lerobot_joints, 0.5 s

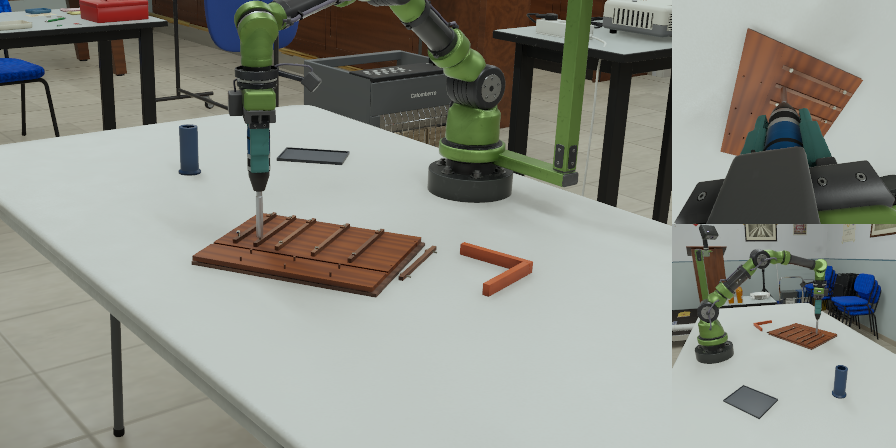R joints -1 44 11 60 -35 92 9, 538 67 159, 0 1 -100, -43 -90 0, 37. Camera 1341 1396 598, -55 -76 -33, -81 58 2
{"j1.pos": -1.4, "j2.pos": 44.0, "j3.pos": 10.9, "j4.pos": 59.6, "j5.pos": -35.1, "j6.pos": 91.9, "j7.pos": 9.4, "grip.pos": 40}

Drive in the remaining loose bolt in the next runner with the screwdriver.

{"j1.pos": -1.4, "j2.pos": 44.0, "j3.pos": 10.8, "j4.pos": 59.4, "j5.pos": -35.1, "j6.pos": 92.3, "j7.pos": 9.2, "grip.pos": 0}
